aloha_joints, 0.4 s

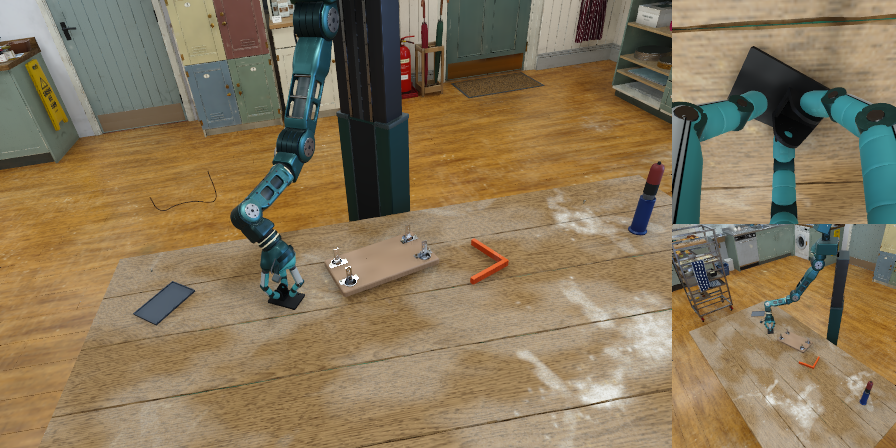R joints -15 27 54 39 -85 81, 487 179 35, 2 -2 -100, 32 -95 2, 31, tips 0 -24 152, 20 12 152, -20 12 152. Torso joints 755. Base. Camera 989 991 870, -55 -62 -56, -69 71 -11
[-0.268, 0.478, 0.938, 0.677, -1.481, 1.418, 0.21, 0.000, -0.024, 0.152, 0.020, 0.012, 0.152, -0.020, 0.012, 0.152, 0.755, 0.000, 0.000, 0.000]

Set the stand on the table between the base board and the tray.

[-0.271, 0.480, 0.933, 0.678, -1.477, 1.419, 0.12, 0.000, -0.027, 0.152, -0.006, -0.003, 0.134, 0.006, -0.003, 0.134, 0.755, 0.000, 0.000, 0.000]
